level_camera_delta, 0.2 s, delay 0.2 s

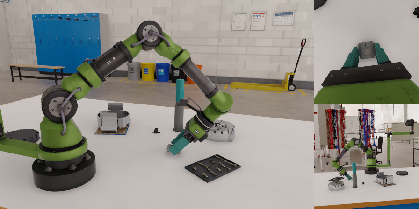R 66 357 765, -66 74 13, 19 0 98, 49. Camera 383, 0 26 97, 100 -1 0

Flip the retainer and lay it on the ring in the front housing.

R492442507495513480490
